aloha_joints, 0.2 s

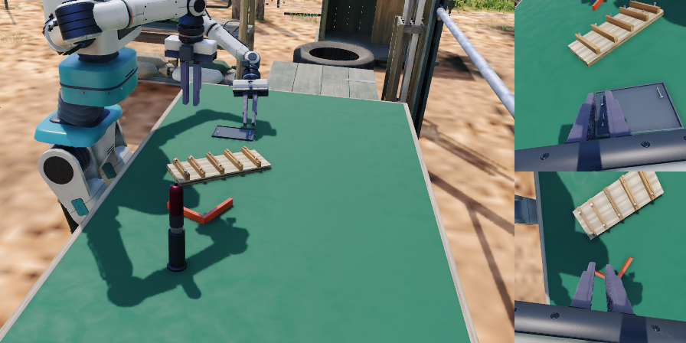R joints 126 57 -111 113 -69 91 -30, 400 -259 1047, 0 1 -100, 99 -11 0, 18. L joints 63 53 -90 77 138 -50 82, 510 178 813, 10 -78 -62, -99 -5 -10, 18. Torso joints 366. Base. Camera 729 -1654 1598, -9 88 -47, 99 13 6
[1.103, 0.932, -1.564, 1.339, 2.402, -0.868, 1.427, 0.14, 2.196, 0.991, -1.946, 1.980, -1.202, 1.585, -0.532, 0.14, 0.366, 0.000, 0.000, 0.000]

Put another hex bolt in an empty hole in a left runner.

[1.038, 0.931, -1.532, 1.337, 2.449, -0.813, 1.391, 0.14, 2.196, 0.991, -1.946, 1.980, -1.202, 1.585, -0.532, 0.14, 0.366, 0.000, 0.000, 0.000]
